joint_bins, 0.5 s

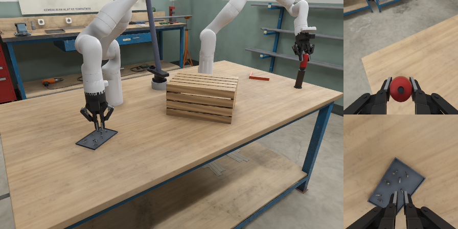R joints 8 42 59 124 -53 45 -120, 364 -519 62, 0 0 -100, 45 90 0, 11. L joints -59 41 -1 77 -35 64 -77, 496 722 189, 47 -25 -85, -47 -88 0, 37. Camera 1244 -787 534, -73 52 -44, 58 82 0

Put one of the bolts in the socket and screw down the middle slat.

127 129 129 133 123 126 123 33 128 128 128 128 128 128 128 81
